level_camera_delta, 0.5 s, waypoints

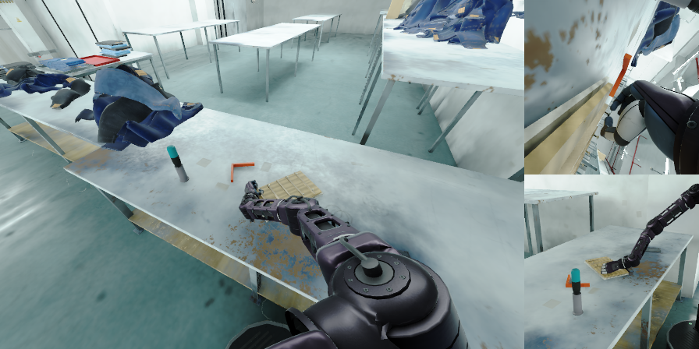R -13 659 576, 63 39 67, -74 5 67, 6, tips 15 26 90, 15 52 92, 5 36 62, -8 33 55, -18 33 50. Base. Head -34 44. Camera 693, 0 70 71, 100 0 0

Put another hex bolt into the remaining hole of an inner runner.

R491487492500500500499t500500500i500500500m500500500r500500500l500500500 B500500500
